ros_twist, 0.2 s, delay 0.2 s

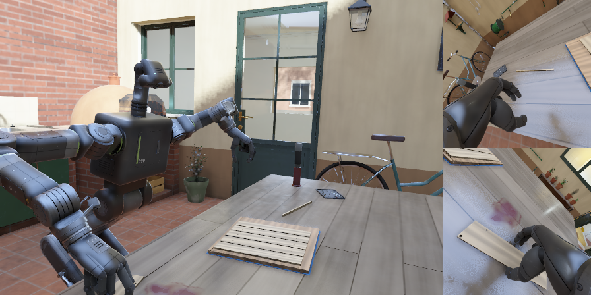R 452 -551 782, -1 0 -100, 97 25 -1, 61, tips 15 9 124, 24 85 126, 6 85 126, -10 40 66, -21 39 59. L 397 252 954, -1 0 -100, -87 -50 1, 39, tips 15 -20 124, 24 -74 126, 6 -74 126, -10 -40 66, -21 -39 60. Base. Camera 952 -1019 1198, -45 88 -14, 89 46 3

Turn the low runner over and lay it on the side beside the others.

right_twist: {linear: {x: 0.001, y: 0.001, z: -0.012}, angular: {x: 0.00, y: 0.00, z: 0.00}}
right_gripper: {position: 0.061}
right_thumb: {thumb_x: 0.000, thumb_y: 0.000, thumb_z: 0.000}
right_index: {index_x: 0.000, index_y: 0.000, index_z: 0.000}
right_middle: {middle_x: 0.000, middle_y: 0.000, middle_z: 0.000}
right_ring: {ring_x: 0.000, ring_y: 0.000, ring_z: 0.000}
right_little: {little_x: 0.000, little_y: 0.000, little_z: 0.000}
left_twist: {linear: {x: 0.000, y: 0.000, z: 0.000}, angular: {x: 0.00, y: 0.00, z: 0.00}}
left_gripper: {position: 0.039}
left_thumb: {thumb_x: 0.000, thumb_y: 0.000, thumb_z: 0.000}
left_index: {index_x: 0.000, index_y: 0.000, index_z: 0.000}
left_middle: {middle_x: 0.000, middle_y: 0.000, middle_z: 0.000}
left_ring: {ring_x: 0.000, ring_y: 0.000, ring_z: 0.000}
left_little: {little_x: 0.000, little_y: 0.000, little_z: 0.000}
cmd_vel: {linear: {x: 0.000, y: 0.000}, angular: {z: 0.00}}
